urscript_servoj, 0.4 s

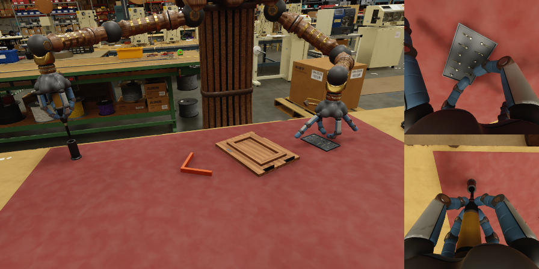R joints 88 83 -87 62 82 -89 -71, 498 -902 223, 0 0 -100, 71 71 0, 25, tips 0 -23 179, 23 0 178, 0 22 178, -22 0 179. L joints 55 58 -93 96 58 -91 41, 667 272 36, 0 0 -100, -100 2 0, 19, tips 0 19 163, 146 0 157, 0 -20 163, -146 0 158. Torso joints 359. Base. Camera 1594 -454 589, -89 13 -44, 17 98 -5
servoj([1.5296, 1.4452, -1.5236, 1.0804, 1.4395, -1.5488, -1.2355]) # right
rq_move(222) # right
set_thumb([0.000, -0.023, 0.179]) # right
set_index([0.023, 0.000, 0.178]) # right
set_middle([0.000, 0.022, 0.178]) # right
set_ring([-0.022, 0.000, 0.179]) # right
servoj([0.9563, 1.0083, -1.6204, 1.6793, 1.0039, -1.5796, 0.7157]) # left
rq_move(230) # left
set_thumb([0.000, 0.019, 0.163]) # left
set_index([0.146, 0.000, 0.157]) # left
set_middle([0.000, -0.020, 0.163]) # left
set_ring([-0.146, 0.000, 0.158]) # left
set_torso([0.359])
set_base([0.000, 0.000, 0.0000])

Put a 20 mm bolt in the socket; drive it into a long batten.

servoj([1.5301, 1.4451, -1.5237, 1.0814, 1.4392, -1.5487, -1.2349]) # right
rq_move(242) # right
set_thumb([-0.003, 0.004, 0.162]) # right
set_index([-0.013, -0.004, 0.152]) # right
set_middle([-0.002, -0.015, 0.151]) # right
set_ring([0.016, -0.003, 0.153]) # right
servoj([0.9571, 0.9854, -1.6490, 1.6398, 0.9745, -1.5371, 0.7232]) # left
rq_move(255) # left
set_thumb([0.000, 0.001, 0.150]) # left
set_index([0.134, 0.000, 0.167]) # left
set_middle([0.000, 0.006, 0.144]) # left
set_ring([-0.135, 0.000, 0.166]) # left
set_torso([0.360])
set_base([0.000, 0.000, 0.0003])
